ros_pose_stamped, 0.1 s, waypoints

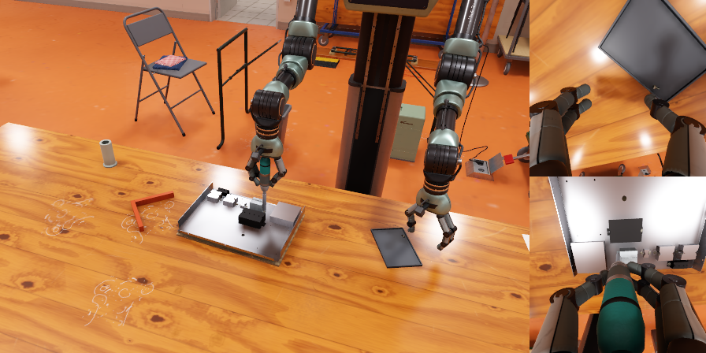R 560 -224 129, 2 0 -100, -5 -100 0, 19, tips 0 -18 144, 12 20 146, -12 15 145. L 541 233 46, 5 8 -100, -50 -86 -10, 75, tips 0 47 146, 12 -46 147, -12 -45 146. Base. Camera 1500 81 827, -78 -26 -57, -32 95 2
right_pose: {position: {x: 0.5597, y: -0.2241, z: 0.1290}, orientation: {x: 1.000, y: -0.024, z: 0.010, w: 0.002}}
right_gripper: {position: 0.0189}
right_thumb: {thumb_x: 0.0000, thumb_y: -0.0181, thumb_z: 0.1443}
right_index: {index_x: 0.0115, index_y: 0.0203, index_z: 0.1461}
right_middle: {middle_x: -0.0115, middle_y: 0.0154, middle_z: 0.1448}
left_pose: {position: {x: 0.5410, y: 0.2332, z: 0.0457}, orientation: {x: -0.965, y: 0.259, z: -0.011, w: 0.047}}
left_gripper: {position: 0.0752}
left_thumb: {thumb_x: 0.0000, thumb_y: 0.0468, thumb_z: 0.1456}
left_index: {index_x: 0.0115, index_y: -0.0457, index_z: 0.1466}
left_middle: {middle_x: -0.0115, middle_y: -0.0454, middle_z: 0.1465}
base: {forward: 0.0000, left: 0.0000, turn_left: 0.000}

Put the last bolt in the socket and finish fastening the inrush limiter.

right_pose: {position: {x: 0.5598, y: -0.2237, z: 0.1413}, orientation: {x: 1.000, y: -0.024, z: 0.012, w: 0.002}}
right_gripper: {position: 0.0042}
right_thumb: {thumb_x: 0.0000, thumb_y: 0.0057, thumb_z: 0.1322}
right_index: {index_x: 0.0115, index_y: -0.0027, index_z: 0.1361}
right_middle: {middle_x: -0.0115, middle_y: 0.0001, middle_z: 0.1387}
left_pose: {position: {x: 0.5370, y: 0.2328, z: 0.0324}, orientation: {x: -0.965, y: 0.260, z: -0.011, w: 0.044}}
left_gripper: {position: 0.0754}
left_index: {index_x: 0.0115, index_y: -0.0461, index_z: 0.1468}
left_middle: {middle_x: -0.0115, middle_y: -0.0457, middle_z: 0.1465}
base: {forward: 0.0002, left: -0.0001, turn_left: 0.000}
